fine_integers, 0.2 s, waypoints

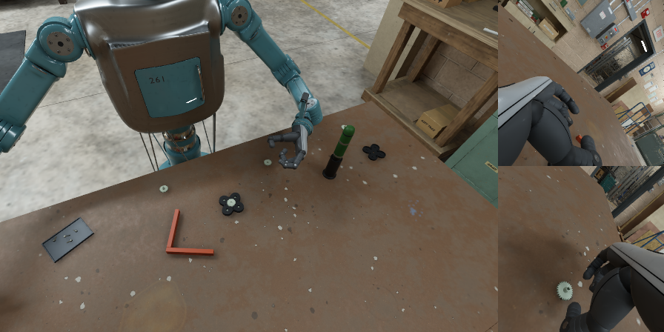R 497 -649 21, 0 0 -100, 90 -44 0, 26, tips 16 18 106, 16 75 107, 6 44 74. L 506 173 191, 0 -100 0, -98 0 18, 25, tips 16 -19 106, 16 -74 107, 6 -44 74. Base. Camera 893 -102 744, -54 28 -79, 43 90 3
49684,-64906,2090,26606,16660,-39,2606,1616,1838,10649,1630,7503,10717,624,4385,7441,50596,17342,19143,12877,-10770,10794,2469,1624,-1920,10611,1640,-7413,10723,591,-4365,7446,0,0,0

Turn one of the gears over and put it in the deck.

50009,-64263,990,26533,16776,-38,2085,1615,2225,10548,1628,7217,10617,624,4383,7157,50598,17338,19134,12874,-10774,10798,2498,1624,-1898,10609,1594,-7424,10722,593,-4367,7459,2,22,0
